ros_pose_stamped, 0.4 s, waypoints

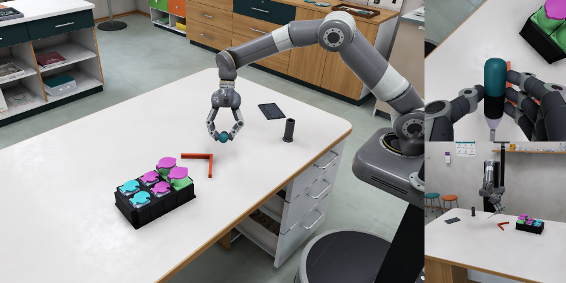R 606 310 148, -25 36 -90, 81 59 1, 29, tips 0 -28 175, 30 24 178, 0 25 177, -30 25 178. Base. Camera -129 1197 915, 55 -61 -57, -74 -67 1
pose: {position: {x: 0.6057, y: 0.3104, z: 0.1483}, orientation: {x: -0.441, y: -0.870, z: -0.105, w: 0.195}}
gripper: {position: 0.0295}
thumb: {thumb_x: 0.0000, thumb_y: -0.0282, thumb_z: 0.1753}
index: {index_x: 0.0303, index_y: 0.0242, index_z: 0.1775}
middle: {middle_x: 0.0000, middle_y: 0.0246, middle_z: 0.1773}
ring: {ring_x: -0.0303, ring_y: 0.0249, ring_z: 0.1780}
base: {forward: 0.0000, left: 0.0000, turn_left: 0.000}

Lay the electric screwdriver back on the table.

pose: {position: {x: 0.5959, y: 0.2169, z: 0.0739}, orientation: {x: -0.322, y: -0.945, z: -0.017, w: 0.051}}
gripper: {position: 0.0152}
thumb: {thumb_x: 0.0000, thumb_y: -0.0034, thumb_z: 0.1655}
index: {index_x: 0.0303, index_y: 0.0103, index_z: 0.1728}
middle: {middle_x: 0.0000, middle_y: 0.0124, middle_z: 0.1733}
ring: {ring_x: -0.0303, ring_y: 0.0109, ring_z: 0.1730}
